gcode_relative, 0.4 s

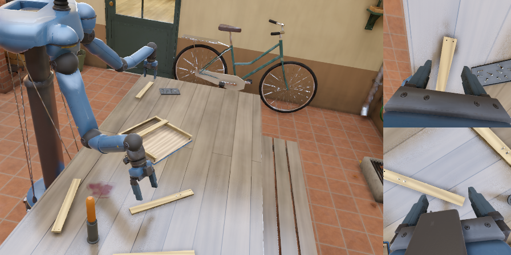R 468 -605 111, 29 -29 -91, -58 -81 7, 94. L 450 651 80, -1 -4 -100, 95 -30 0, 68. Base. Camera 465 -1574 1065, 13 83 -54, 99 -9 12

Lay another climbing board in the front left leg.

T2 G91 G1 X-1.7 Y-0.8 Z-21.2
